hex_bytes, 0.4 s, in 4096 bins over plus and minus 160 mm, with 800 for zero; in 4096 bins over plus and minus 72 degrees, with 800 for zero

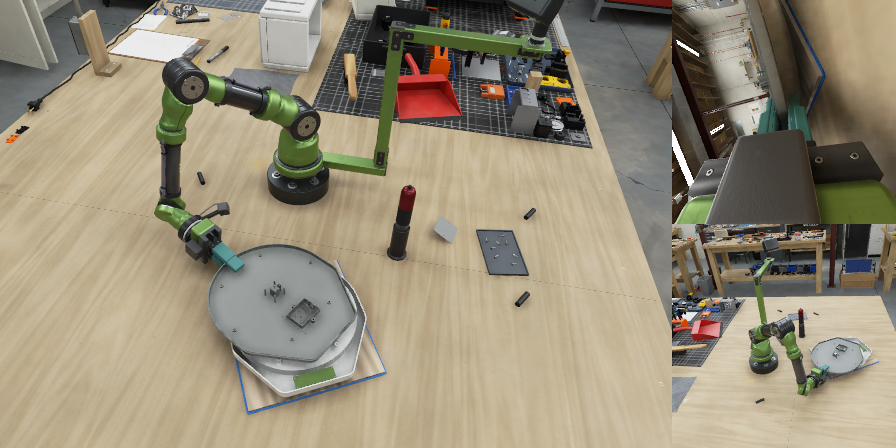R -184 853 713, 77 22 -60, -18 98 13, 15. Camera 896, 3 70 71, 100 -5 0

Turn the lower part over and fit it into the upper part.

8035D179D760801809FFF
